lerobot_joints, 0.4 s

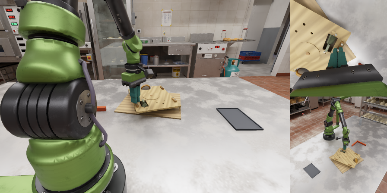R joints 4 21 -13 119 -6 47 -83, 343 -94 58, 0 0 -100, -76 65 0, 5. Camera -174 -122 314, 90 -2 -43, -3 -100 -1
{"j1.pos": 4.2, "j2.pos": 21.3, "j3.pos": -12.6, "j4.pos": 119.3, "j5.pos": -5.5, "j6.pos": 46.7, "j7.pos": -83.1, "grip.pos": 6}

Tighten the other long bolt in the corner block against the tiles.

{"j1.pos": -2.1, "j2.pos": 22.3, "j3.pos": -20.3, "j4.pos": 118.8, "j5.pos": -1.2, "j6.pos": 47.2, "j7.pos": -51.3, "grip.pos": 7}
